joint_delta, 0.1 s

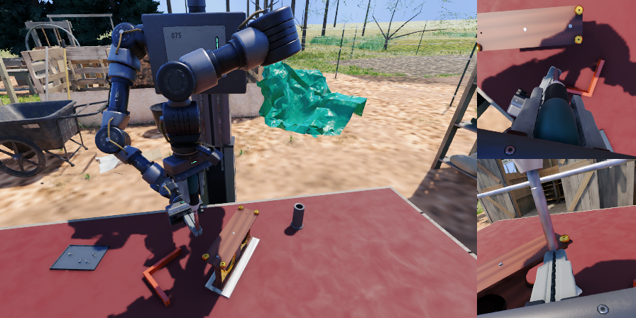R joints 33 12 -103 70 51 -12 -132, 538 40 149, 82 57 -10, 57 -82 0, 2. L joints 94 2 -111 79 -70 8 37, 547 46 290, 0 0 -100, 76 -65 0, 34. Torso joints 909. Base. Camera 1036 199 665, -88 -5 -48, -5 100 -2

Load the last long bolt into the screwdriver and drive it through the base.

R500499500499500501500498 L498506505506501494510491
